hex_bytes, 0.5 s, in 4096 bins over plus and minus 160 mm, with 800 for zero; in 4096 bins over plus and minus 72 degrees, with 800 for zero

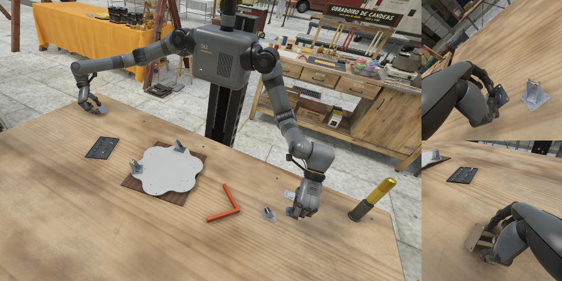R -591 674 1023, 53 85 -1, -22 12 -97, 27, tips 17 16 123, 26 76 125, 6 43 75, -13 40 66. L 363 612 392, -1 100 -2, 29 2 96, 0, tips 18 -35 108, 25 -57 109, 6 -45 63, -14 -43 56. Camera 690, 7 63 77, 99 -11 0

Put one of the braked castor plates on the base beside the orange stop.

800800800800800800B98800800800800800800800800800800800800B7681080B7F980DA32FFF7F37FF7FB800800800800800800800800800
